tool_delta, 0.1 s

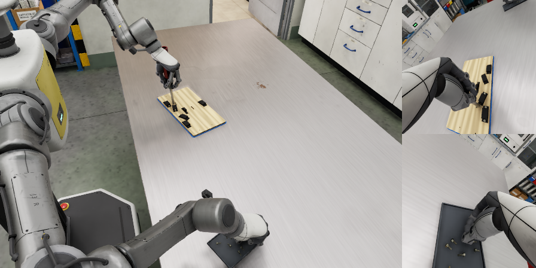R 130 788 421, -1 100 4, 97 0 25, 0, tips 19 45 122, 20 57 123, 7 48 70, -11 46 62. L -136 669 1032, -4 100 0, -92 -4 38, 1, tips 17 -40 133, 26 -47 131, 9 -68 136, -12 -47 60. Base. Camera 794, 0 67 74, 100 0 0

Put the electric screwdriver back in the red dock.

R500500502500500500500t498505498i500497499m500500500r500499500 L500500502500500500499t501462480i495507495m495531482r500501501
